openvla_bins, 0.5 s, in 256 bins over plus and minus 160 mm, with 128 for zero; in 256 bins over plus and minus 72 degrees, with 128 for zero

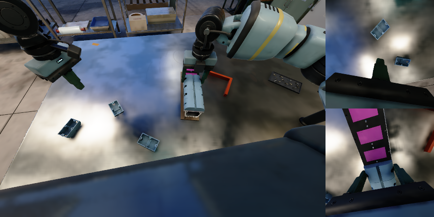R 135 -129 486, 0 52 85, 100 8 -5, 76. L -302 -83 392, 1 52 86, -36 80 -48, 0. Base. Camera 1204, 0 -52 -85

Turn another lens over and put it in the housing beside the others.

128 128 127 128 128 128 213 129 129 128 128 128 128 1 128 128 128
